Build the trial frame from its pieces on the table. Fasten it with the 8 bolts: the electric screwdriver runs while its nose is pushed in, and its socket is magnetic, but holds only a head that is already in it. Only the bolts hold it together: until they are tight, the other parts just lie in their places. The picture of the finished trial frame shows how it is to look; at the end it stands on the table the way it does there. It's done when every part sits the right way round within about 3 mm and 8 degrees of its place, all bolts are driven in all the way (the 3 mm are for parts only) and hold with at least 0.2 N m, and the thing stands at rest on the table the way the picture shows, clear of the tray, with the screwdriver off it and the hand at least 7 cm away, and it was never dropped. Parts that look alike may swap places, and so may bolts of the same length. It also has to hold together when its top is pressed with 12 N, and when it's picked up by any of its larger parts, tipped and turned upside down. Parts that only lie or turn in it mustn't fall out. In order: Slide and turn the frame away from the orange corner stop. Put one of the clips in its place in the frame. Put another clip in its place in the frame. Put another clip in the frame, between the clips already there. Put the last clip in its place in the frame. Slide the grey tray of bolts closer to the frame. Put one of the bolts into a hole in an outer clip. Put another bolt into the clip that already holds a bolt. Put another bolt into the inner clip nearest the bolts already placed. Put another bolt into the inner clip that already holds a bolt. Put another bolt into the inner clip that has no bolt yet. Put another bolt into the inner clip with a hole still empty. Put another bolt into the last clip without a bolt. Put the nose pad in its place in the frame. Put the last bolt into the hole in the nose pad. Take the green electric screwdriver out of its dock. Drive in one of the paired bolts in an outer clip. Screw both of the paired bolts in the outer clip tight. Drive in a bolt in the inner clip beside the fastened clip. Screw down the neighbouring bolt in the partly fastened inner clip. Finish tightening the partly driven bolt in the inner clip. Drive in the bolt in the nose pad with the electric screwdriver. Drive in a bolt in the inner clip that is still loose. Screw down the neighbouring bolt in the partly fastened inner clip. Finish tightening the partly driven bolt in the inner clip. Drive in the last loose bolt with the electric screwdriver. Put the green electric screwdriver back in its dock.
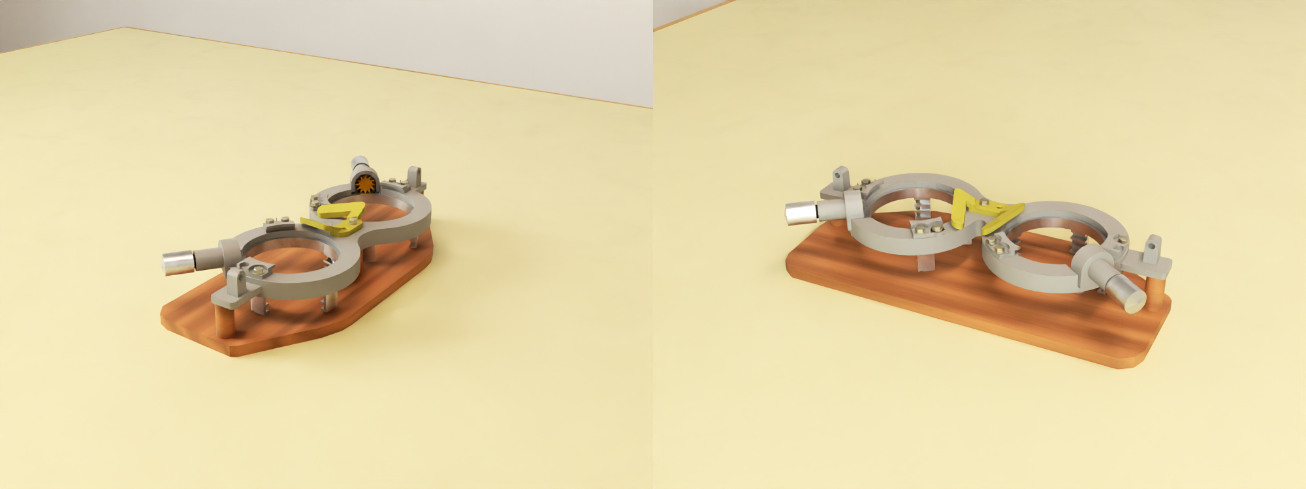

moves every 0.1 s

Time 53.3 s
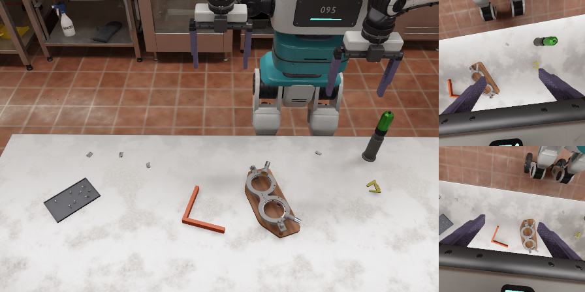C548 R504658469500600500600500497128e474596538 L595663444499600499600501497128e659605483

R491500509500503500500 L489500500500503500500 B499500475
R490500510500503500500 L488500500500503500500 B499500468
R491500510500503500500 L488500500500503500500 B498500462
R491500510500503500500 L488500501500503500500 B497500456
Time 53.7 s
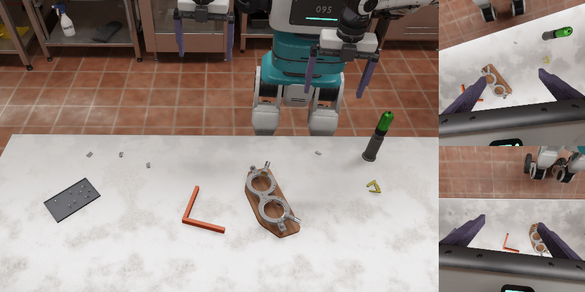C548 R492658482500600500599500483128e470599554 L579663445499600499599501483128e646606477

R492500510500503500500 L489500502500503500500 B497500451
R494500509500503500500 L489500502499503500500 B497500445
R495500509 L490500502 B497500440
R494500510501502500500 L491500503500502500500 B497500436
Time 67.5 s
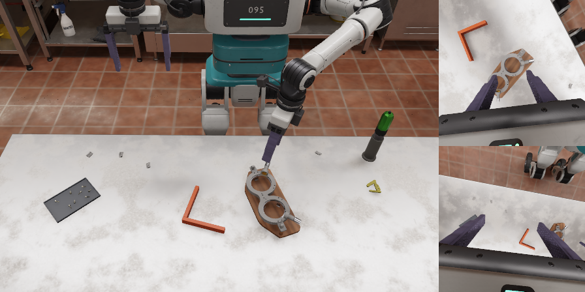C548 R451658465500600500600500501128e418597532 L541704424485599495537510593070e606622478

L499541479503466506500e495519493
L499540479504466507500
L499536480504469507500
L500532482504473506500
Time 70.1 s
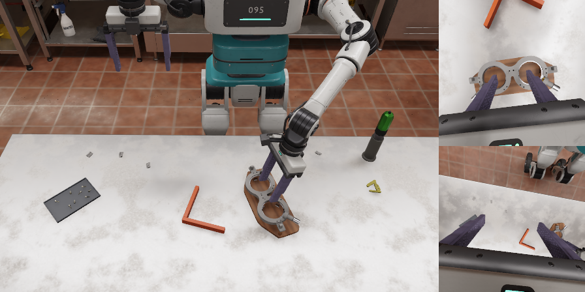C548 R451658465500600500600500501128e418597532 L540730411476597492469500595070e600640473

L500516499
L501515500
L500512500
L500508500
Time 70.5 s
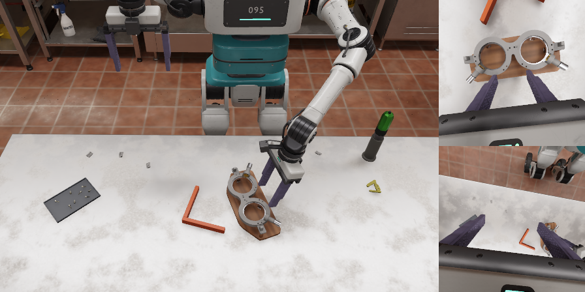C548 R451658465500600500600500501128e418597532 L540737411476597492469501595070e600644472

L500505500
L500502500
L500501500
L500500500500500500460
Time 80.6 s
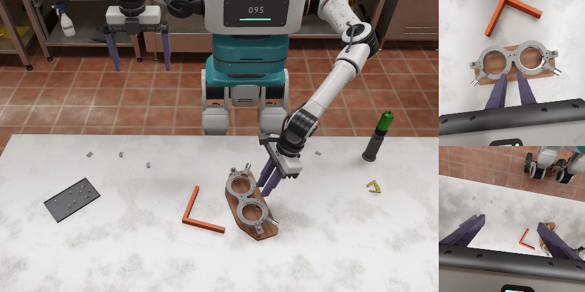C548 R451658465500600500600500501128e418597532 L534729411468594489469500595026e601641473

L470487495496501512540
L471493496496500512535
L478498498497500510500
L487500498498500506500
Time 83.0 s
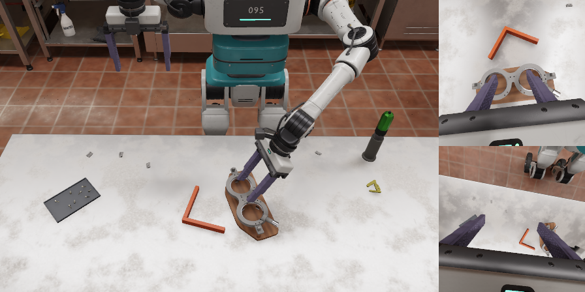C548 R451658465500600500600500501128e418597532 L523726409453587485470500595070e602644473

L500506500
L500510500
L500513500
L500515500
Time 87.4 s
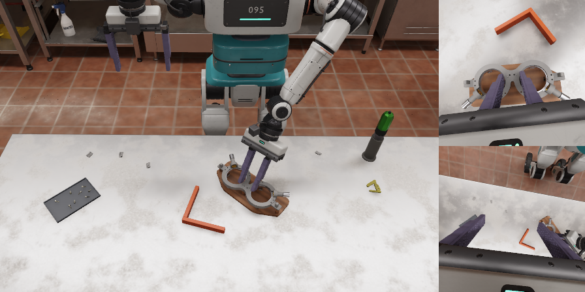C548 R451658465500600500600500501128e418597532 L526736421471588461421501561039e587622477

L503500515500478501500e500499500
L504500515500477501500e507507497
L505501519501473501500e510516494
L507502524501467500500e509526491
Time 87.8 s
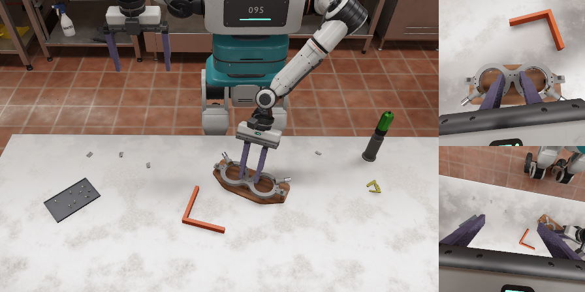C548 R451658465500600500600500501128e418597532 L527736427485587453405500531037e589625476

L508503528501463500500e501530492
L508507530502463501500
L508508528503468501500
R500500500 L499500496500505500500
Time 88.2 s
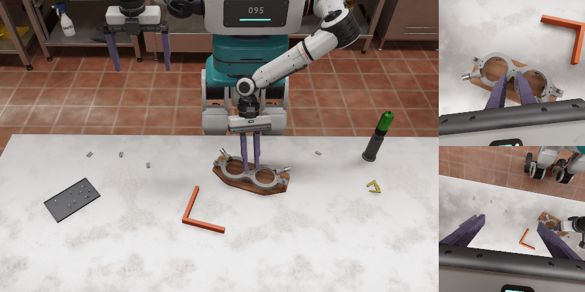C548 R451658465500600500600500501128e418597532 L530735437509586450402499479025e585633474

hold
R501501499
hold
hold
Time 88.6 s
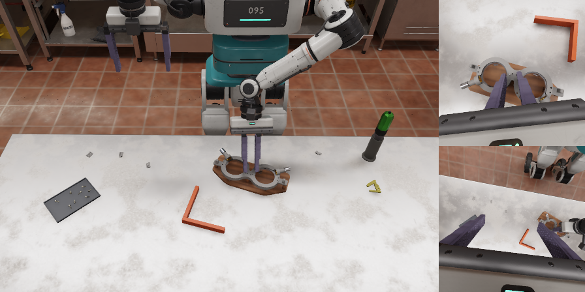C548 R451658465500600500600500501128e418597533 L529735433502586449400499495025e589632474

hold
hold
hold
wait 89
L500499500
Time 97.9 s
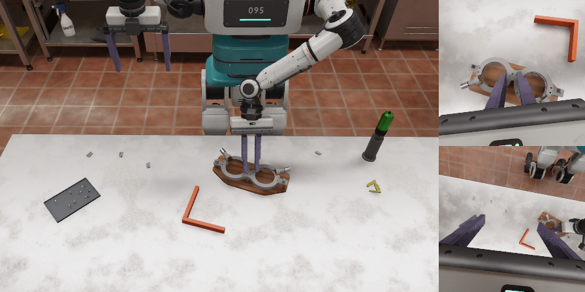C548 R451658465500600500600500501128e418597532 L530735433502586449400499495025e589632474

L500496500
L500493500
L500490500502501499500e500490502
L500488501506503498540
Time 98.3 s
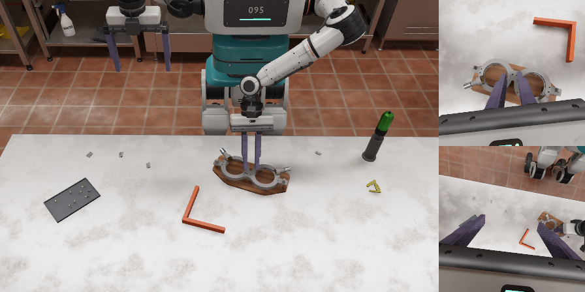C548 R451658465500600500600500501128e418597532 L530731433502587451400500496025e589630475

L499488501510507497540
L500492501516511496540
L500495501522515495540
L499498501524517496540
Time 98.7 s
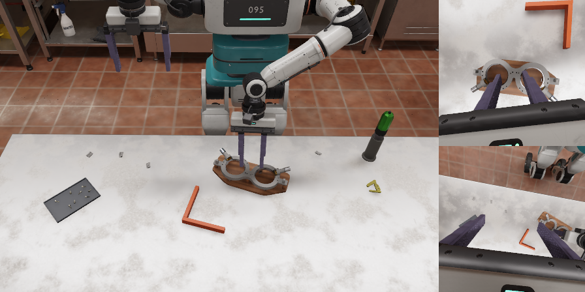C548 R451658465500600500600500501128e417597532 L530728434502597475401506515062e593630474

L499500502522517498519
L499501503518514499500
L499501502512510500500
L499500501507506500500
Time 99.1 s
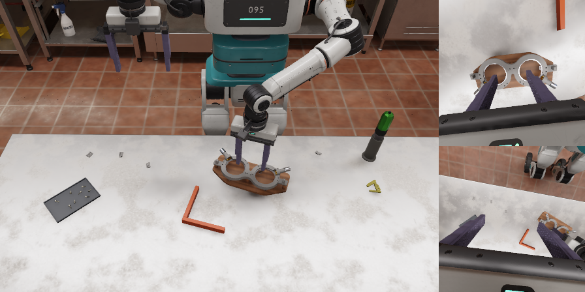C548 R451658465500600500600500501128e417597532 L529728434501600499406501533070e591638473

L500500500503503500500
hold
hold
hold
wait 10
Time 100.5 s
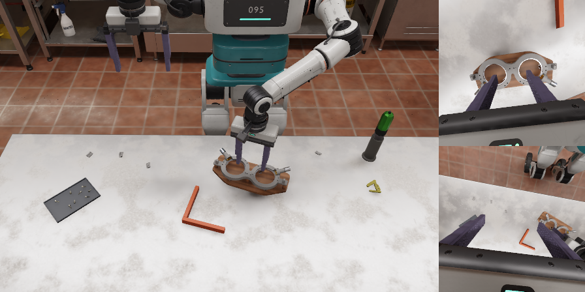C548 R451658465500600500600500501128e417597532 L529728434501600500406501535070e590639473

L500503500
L500506500
L500510500
L499514500
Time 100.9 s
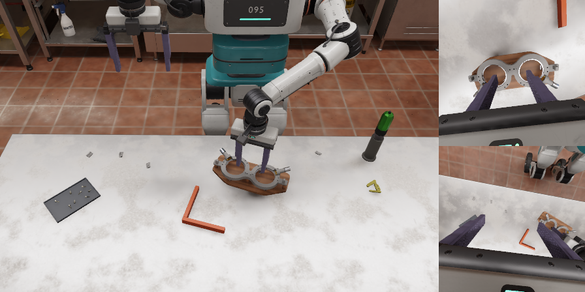C548 R451658465500600500600500501128e417597532 L529732434501600500406501535070e590640473

L499516501
L499515501
L500512500
L500510500
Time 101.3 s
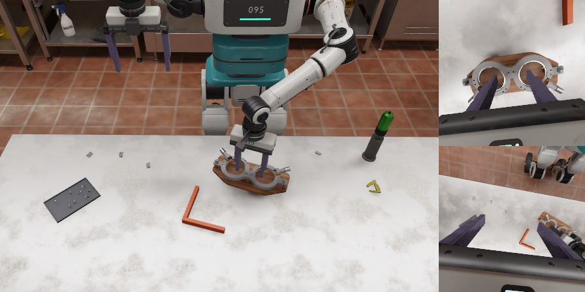C548 R451658465500600500600500501128e417597532 L529738435501600500406501535070e589644472

L500507500
L500504500
hold
hold
L500500501500500500460
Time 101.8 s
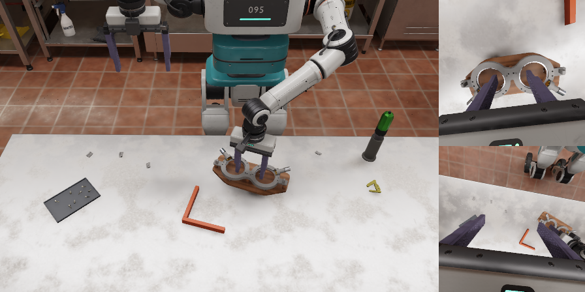C548 R451658465500600500600500501128e417597532 L529739435501600500406501535070e589645472

L500500501500500500460
L500500500500500500460
hold
L500500500500500500476
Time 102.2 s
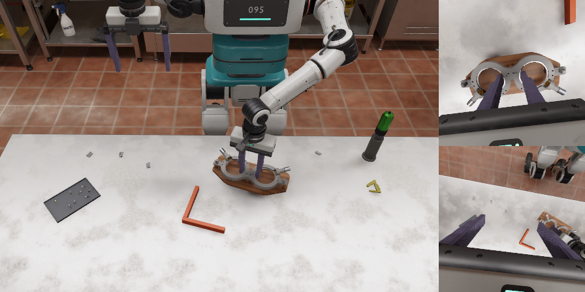C548 R451658465500600500600500501128e417597532 L529739435501600500406501535044e589645472

hold
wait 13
L500499501500499500500
L500499502500495500500
L501498503500490500500
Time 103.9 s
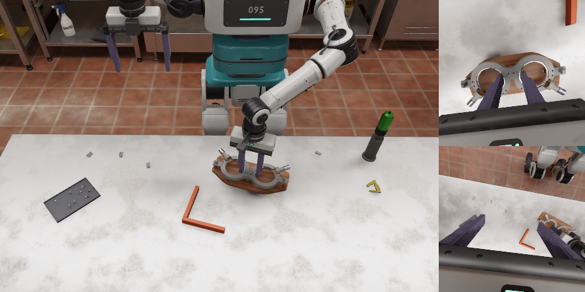C548 R451658465500600500600500501128e417597532 L529739435501600500405501530044e589645472

L503497506500484500500
L503496508500478500500
L503497510500473500500
L504499512500470500500
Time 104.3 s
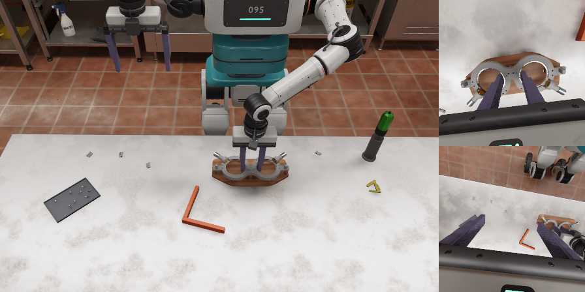C548 R451658465500600500600500501128e417597532 L530738439500600500400500494044e591642472

L504499512500471500500
L503499510501476500500
L502501508501482500500
L502502505500488500500
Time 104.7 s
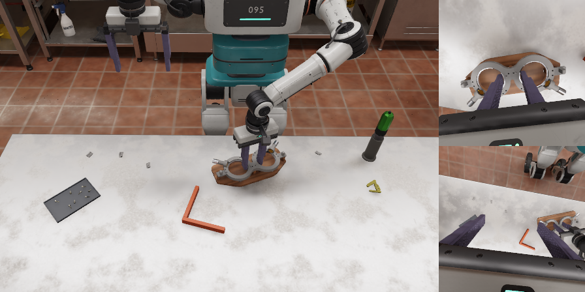C548 R451658465500600500600500501128e417597532 L532739443500600500408500462044e594640473

L501501502500494500500
hold
L499501501
hold
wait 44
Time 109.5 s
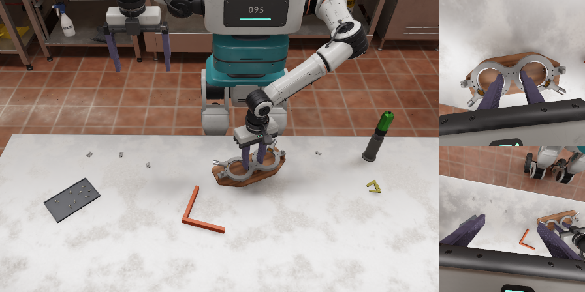C548 R451658465500600500600500501128e417597532 L532739444500600500409500459044e594640473

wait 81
L500502500500499500514
L500502500500499500513
hold
hold
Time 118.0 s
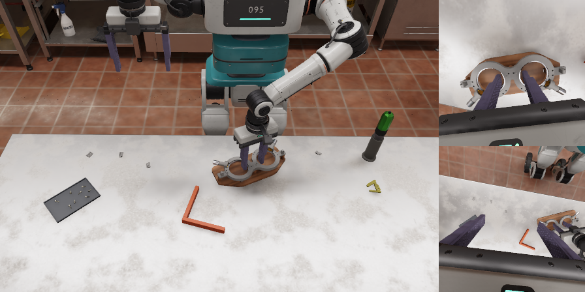C548 R451658465500600500600500501128e417597532 L532740444500600501409500459057e594640473

hold
hold
L500499499
L500497500
L500493500
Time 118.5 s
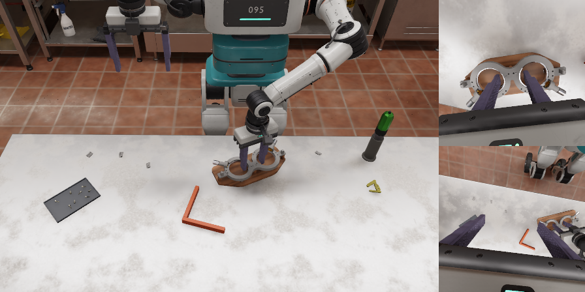C548 R451658465500600500600500501128e417597532 L532739444500600500409500458057e594640473

L500489500
L501485500
L501484501
L500485501
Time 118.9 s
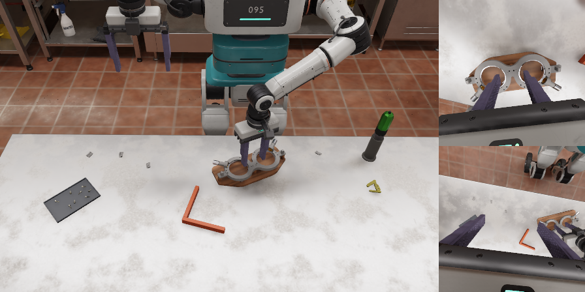C548 R451658465500600500600500501128e417597532 L532733444500600500409500458057e595636473

L499489500
L500493500
hold
hold
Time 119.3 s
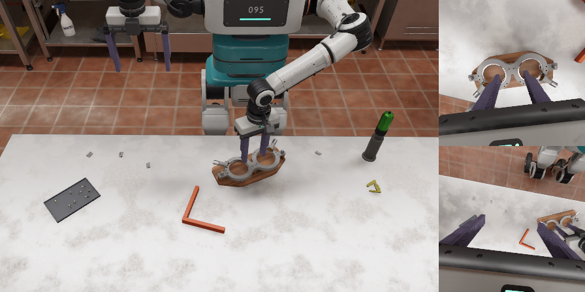C548 R451658465500600500600500501128e417597532 L532730444500600500409500458057e596634473

hold
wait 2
R499500500
R497500500500503500500
R493500500499507500500
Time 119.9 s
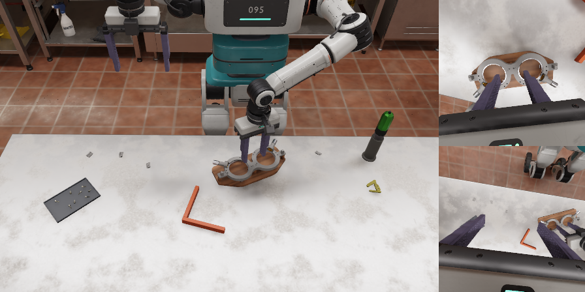C548 R450658465500600500600500498128e417597533 L532730444500600500409500458057e596634473

R488500501499510500500
R483501501499514500500
R479502501498519500500
R475503502498523500500e490511513
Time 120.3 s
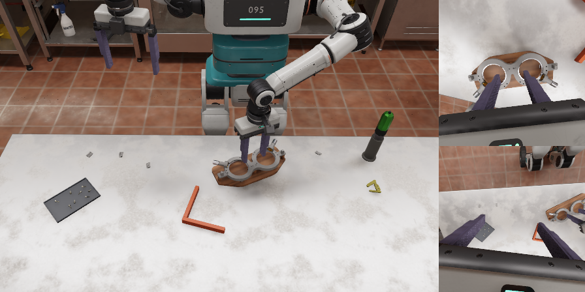C548 R442659466500600498596499474128e415599536 L532730444500600500409500458057e596634473

R472505504498526500500 Le498498501
R470507505498529499500
R468508506498531498500e486514515
R468511507498533498500
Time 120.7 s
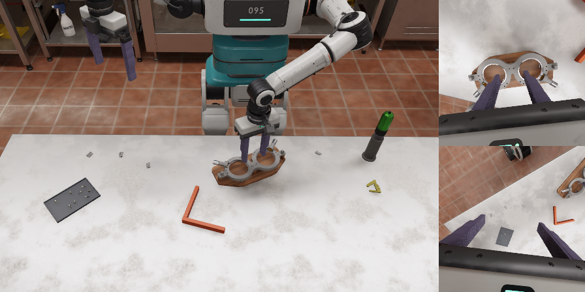C548 R428662468501600494575495434128e409605543 L532730444500600500409500458057e595634474

R468516508499536498500e486520514
R470519508500537497500
R472521508500538496500e487524511
R475524508501539496500e487527509
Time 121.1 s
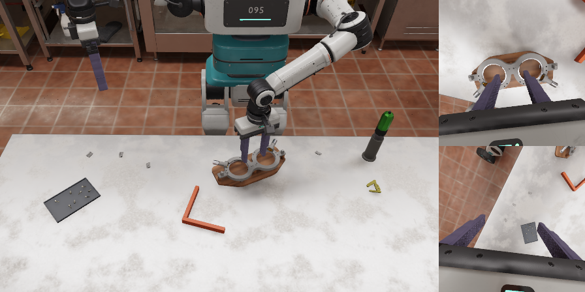C548 R416671472503600492526492404128e403615549 L532730444500600500409500458057e595633474

R478527507502538496500e489527507
R482529505502538496500e490527504
R487530503503537497500e491528502
R492532501504536497500e492529498
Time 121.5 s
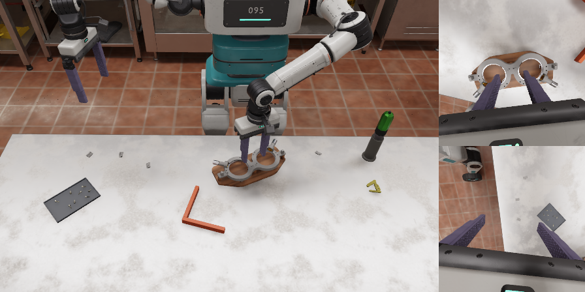C548 R408684473506600494469496405128e398627552 L532730444500600500409500458057e595634474

R496532499504535497500e493529496
R499530497504533498500e494528494
R503529495504531498500e496526491
R506528493504529499500e497524489
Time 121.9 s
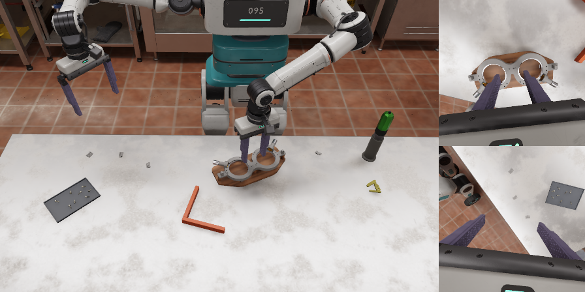C548 R409697472508600497427503431128e396640548 L532730444500600500409500458057e595634474

R508525492503528500500
R510522490503525501500
R510520490503523501500
R510517489502521501500e501514486
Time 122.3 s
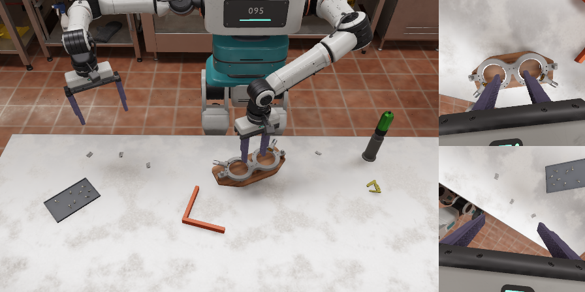C548 R412707467506600499407505463128e396650542 L532730444500600500409500458057e595634474

R510514490501518502500e502507487
R510511490501516502500e502507487 L500500500e501503500
R509510491501514502500
R508506491500513502500
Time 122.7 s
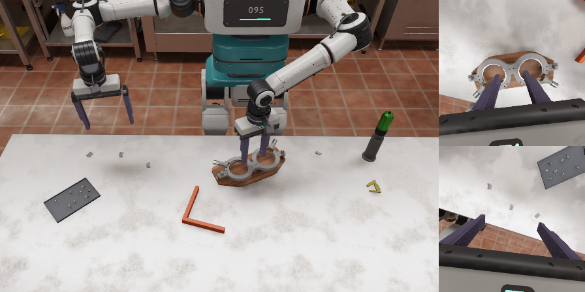C548 R417712463502600500401502486128e396654536 L532730444500600500409500458057e595634474

R507504493500509502500e502502491
R505504495500506501500
R503503496500505501500
hold
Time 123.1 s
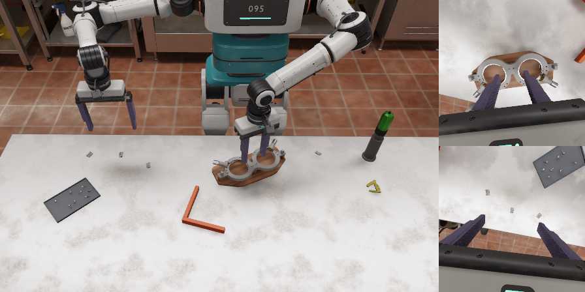C548 R419713461501600500400501496128e397655533 L532730444500600500409500458057e595634473

hold
hold
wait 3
R500500500500500500460
R500505500500500500460
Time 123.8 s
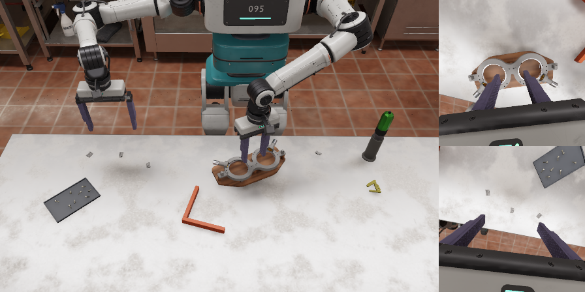C548 R418713461501600500400501495128e397655533 L532730444500600500409500458057e595634473

R500512499500500500460
R500524500
R501536500500500500460
R500542500500500500460
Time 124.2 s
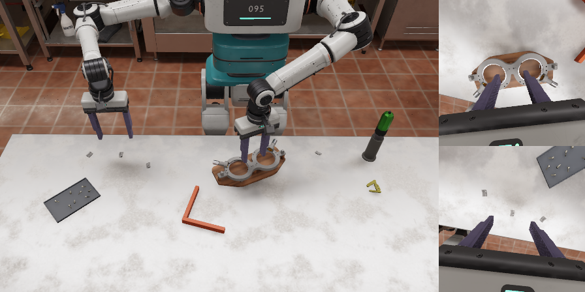C548 R419726461501600500400501495088e397657533 L532730444500600500409500458057e595634473

R500543500499500500460
R500535500499500500460
R500524501500500500460
R500513500500500500477
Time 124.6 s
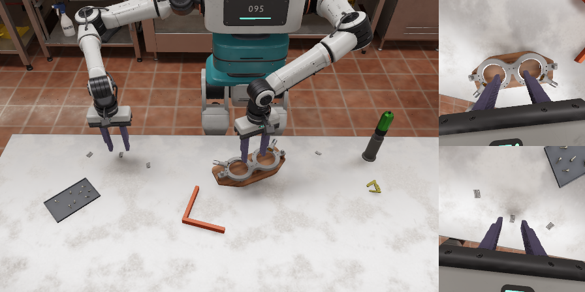C548 R419739461501600500400501495040e398660533 L532730444500600500409500458057e595634473

R500505500
hold
hold
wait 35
R500501500
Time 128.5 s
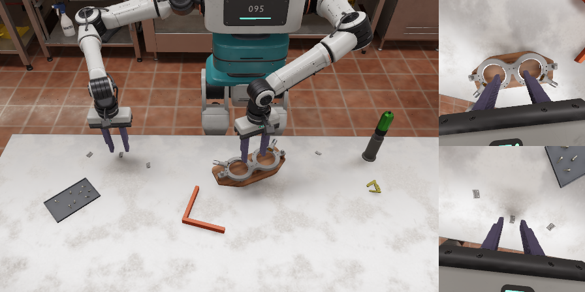C548 R419740461501600500400501495040e398661533 L532730444500600500409500458057e595634473

R499503500
R499505500
R500508499
R501510499
